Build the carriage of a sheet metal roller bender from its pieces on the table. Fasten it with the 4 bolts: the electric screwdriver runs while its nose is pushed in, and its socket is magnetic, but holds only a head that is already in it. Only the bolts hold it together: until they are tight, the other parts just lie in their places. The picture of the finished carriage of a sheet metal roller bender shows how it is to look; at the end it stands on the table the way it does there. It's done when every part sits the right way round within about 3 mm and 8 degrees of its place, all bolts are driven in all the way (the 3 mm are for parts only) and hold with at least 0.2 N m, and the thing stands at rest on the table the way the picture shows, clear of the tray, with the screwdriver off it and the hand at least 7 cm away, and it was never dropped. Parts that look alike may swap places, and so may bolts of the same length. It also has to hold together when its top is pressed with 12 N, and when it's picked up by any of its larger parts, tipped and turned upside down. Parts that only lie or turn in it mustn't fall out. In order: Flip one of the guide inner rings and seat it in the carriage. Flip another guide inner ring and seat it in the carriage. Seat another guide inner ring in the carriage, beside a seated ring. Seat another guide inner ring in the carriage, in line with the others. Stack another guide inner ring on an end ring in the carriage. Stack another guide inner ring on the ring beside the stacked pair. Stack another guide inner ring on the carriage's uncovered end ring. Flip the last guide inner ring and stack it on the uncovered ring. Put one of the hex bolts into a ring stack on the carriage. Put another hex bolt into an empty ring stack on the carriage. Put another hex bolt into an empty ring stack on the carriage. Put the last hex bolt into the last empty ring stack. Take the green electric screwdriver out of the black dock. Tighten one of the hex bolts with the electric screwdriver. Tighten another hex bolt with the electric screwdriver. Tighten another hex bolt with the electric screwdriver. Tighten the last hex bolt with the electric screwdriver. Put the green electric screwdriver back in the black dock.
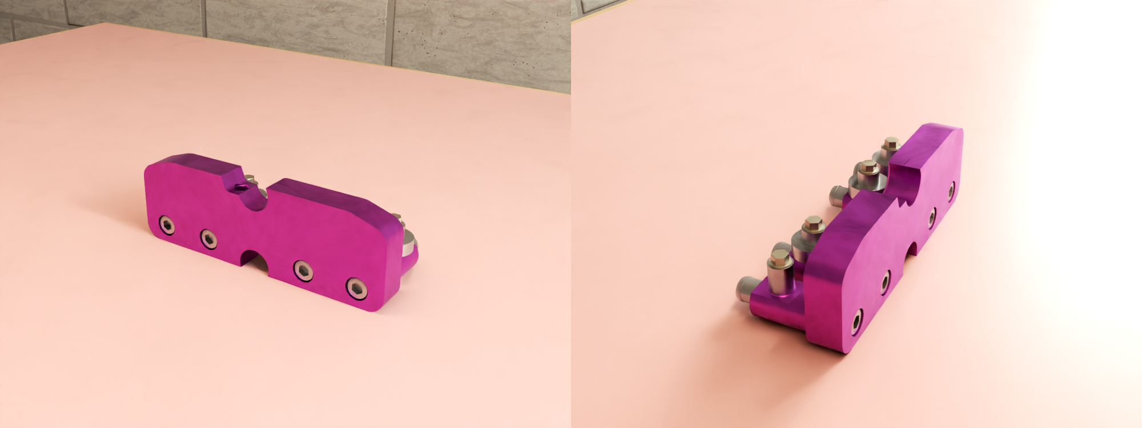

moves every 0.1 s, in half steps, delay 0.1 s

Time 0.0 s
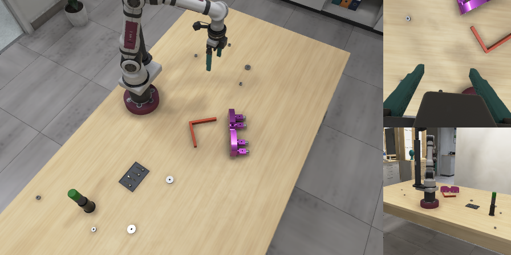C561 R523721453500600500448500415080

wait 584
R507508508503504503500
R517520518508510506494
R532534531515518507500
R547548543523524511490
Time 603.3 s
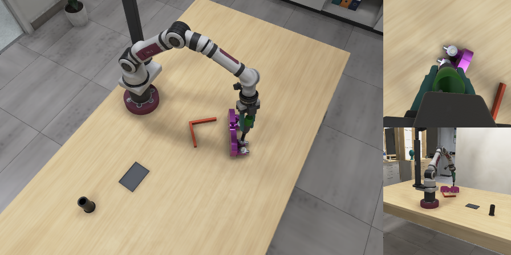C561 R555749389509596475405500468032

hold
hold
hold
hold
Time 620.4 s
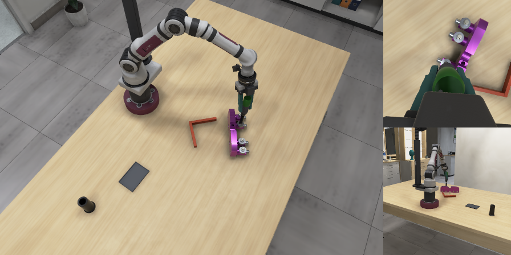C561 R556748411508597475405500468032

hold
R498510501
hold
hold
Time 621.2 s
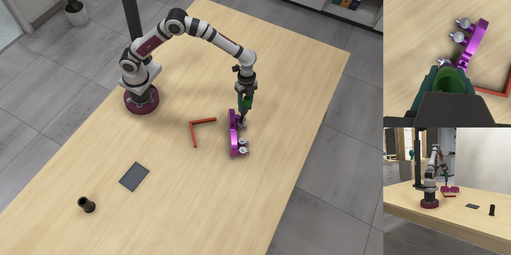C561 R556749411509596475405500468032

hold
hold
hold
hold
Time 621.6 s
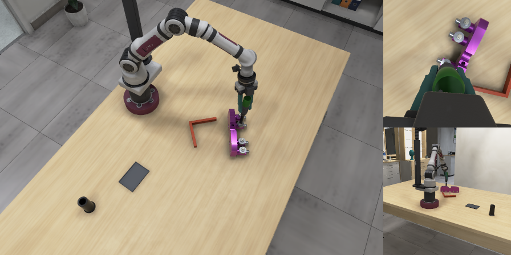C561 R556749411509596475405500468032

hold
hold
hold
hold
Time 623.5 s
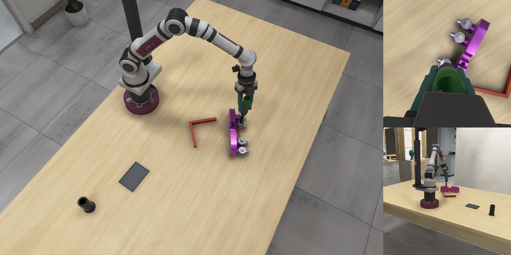C561 R556749411509596475405501468032

hold
hold
hold
hold
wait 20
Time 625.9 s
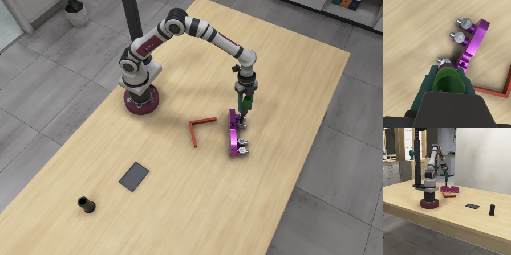C561 R556749411509596475405501468032

hold
hold
hold
hold
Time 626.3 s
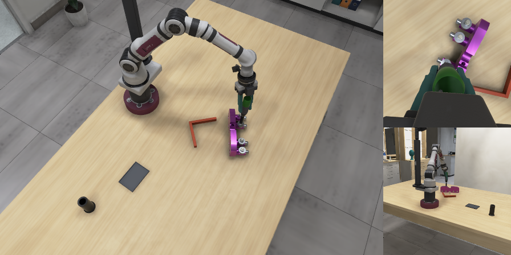C561 R556749411509596475405501468032

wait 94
R498504501
R498498501
R498494501
R500490500
R501482502
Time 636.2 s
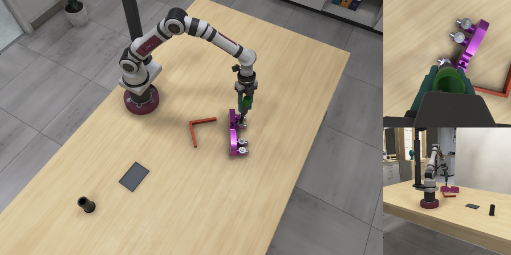C561 R555748411509596475405501468032

R501472504
R503468516
R505470539500504500500
R506478549
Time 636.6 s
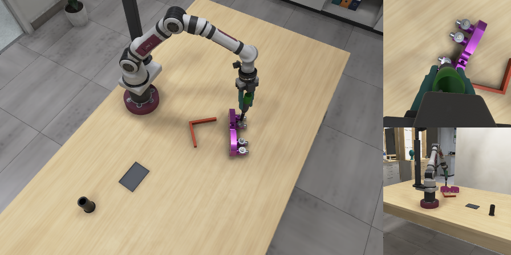C561 R556743413509596475405500468032

R503494539500502500500
R499502522
R499502509
R501500502
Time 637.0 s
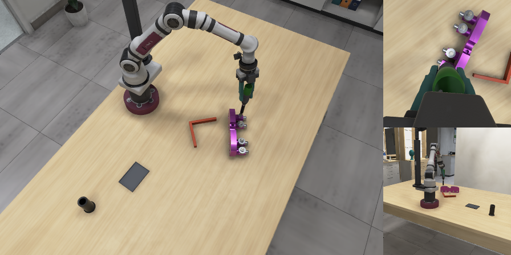C561 R556741421508596475404500471032

hold
hold
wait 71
R503504501
R503508501
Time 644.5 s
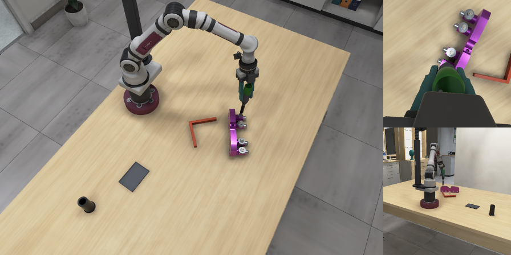C561 R556742421508596475404500470032

R501510502
R499510503
R499508503
R501506502
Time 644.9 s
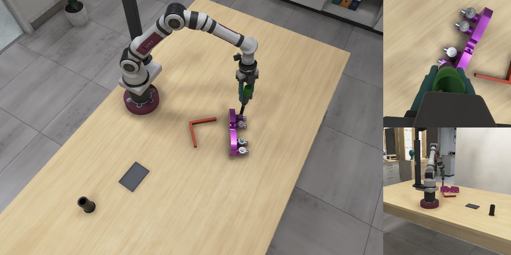C561 R557744421508596475404500470032

R500504500
hold
hold
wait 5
R500502500
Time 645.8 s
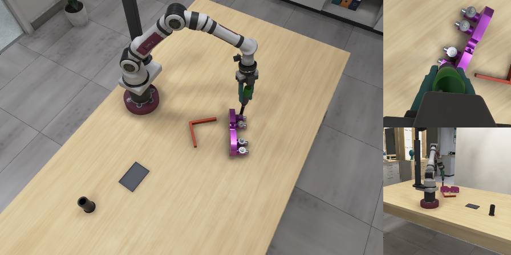C561 R557745421508596475404500470032

hold
R498502501
R498502501
R500502500
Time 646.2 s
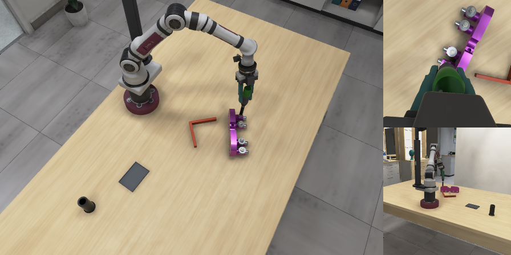C561 R556746421508596475404500470032

R501502502
R501502502
R499502503
hold
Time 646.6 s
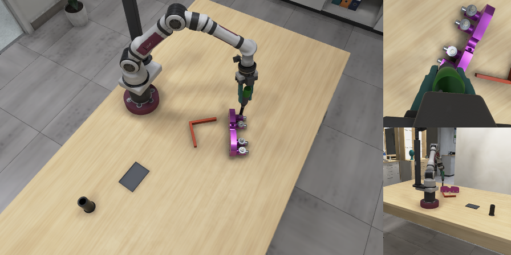C561 R556747422508597475404500470032

R498500501
R498502501
hold
hold
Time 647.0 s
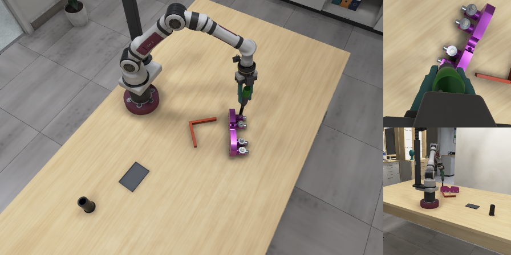C561 R556747422508597475404501470032

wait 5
R500504500
R500506500
hold
R500506500
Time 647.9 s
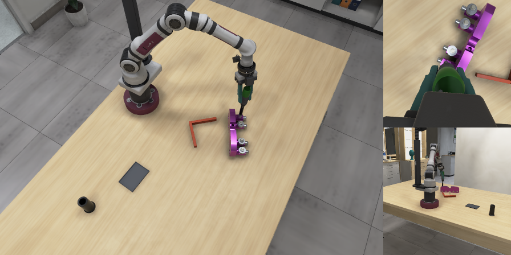C561 R556747422508597475404501471032

hold
hold
R500506500
hold
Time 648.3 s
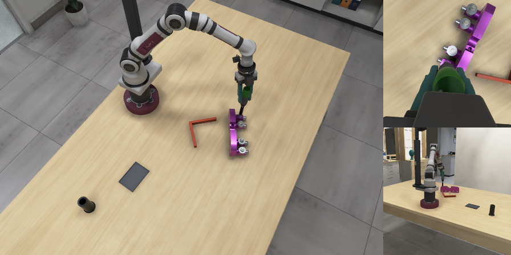C561 R556747422508596475404500471032

R500506500
R500506500
R500508500
hold
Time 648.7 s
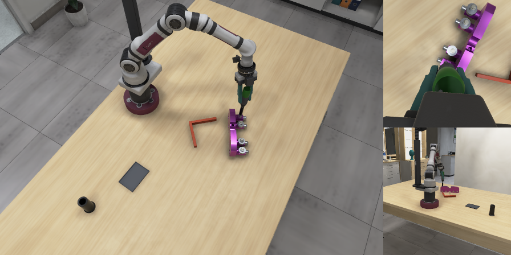C561 R556748422508596475404500471032

hold
R499506498
R500508500
hold
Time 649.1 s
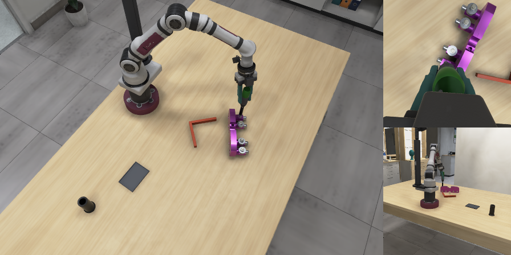C561 R556748422508597475404501471032

hold
R499508498
hold
R500508500
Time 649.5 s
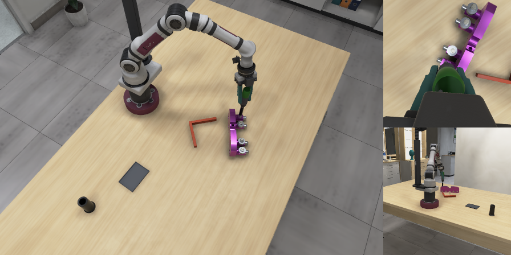C561 R556749422508597475404501470032

hold
R500508500
hold
R500508500
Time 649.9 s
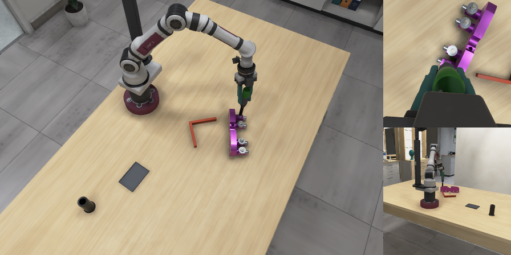C561 R556749422508596475404500470032

hold
hold
hold
hold
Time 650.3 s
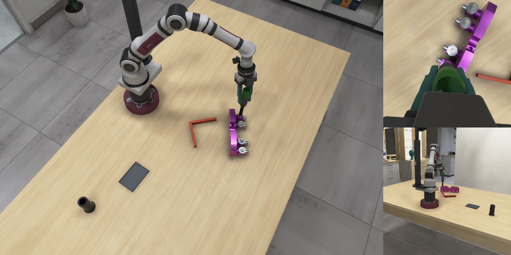C561 R556749422508596475404500470032

hold
hold
hold
hold
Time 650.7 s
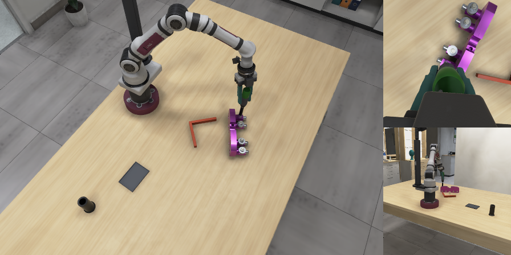C561 R556749422508596475405500470032

hold
hold
hold
hold
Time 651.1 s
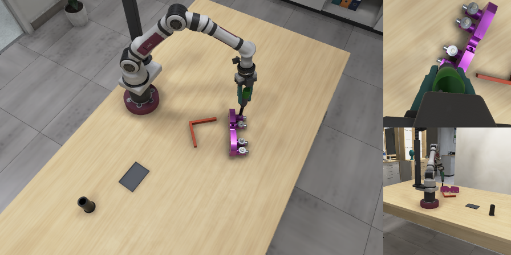C561 R556749422508596475405500470032

hold
hold
hold
hold
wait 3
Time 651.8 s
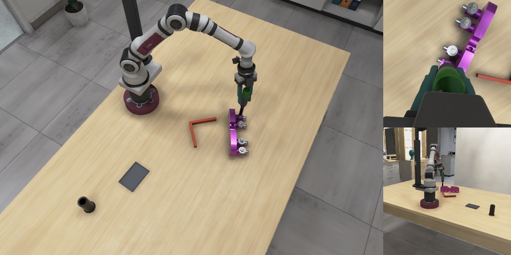C561 R556749422508596475404500470032

hold
hold
hold
hold
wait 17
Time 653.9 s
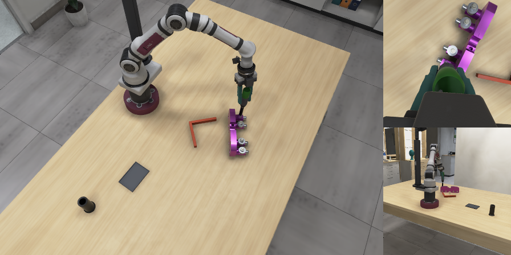C561 R556749422508596475404500470032

hold
hold
hold
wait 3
R500500500
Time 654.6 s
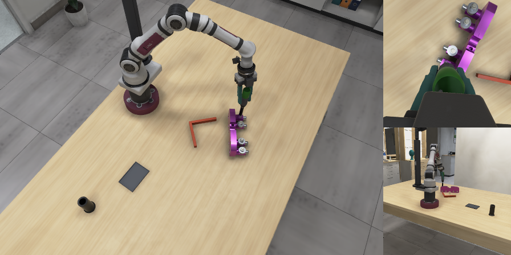C561 R556749422508596475404500470032

R499492498
R501488497
R502484499
R502468499
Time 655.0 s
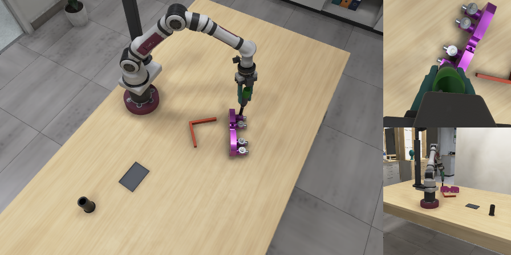C561 R556748422508597476404500470032

R499454498
R486442490
R465436478
R441452463500502500500
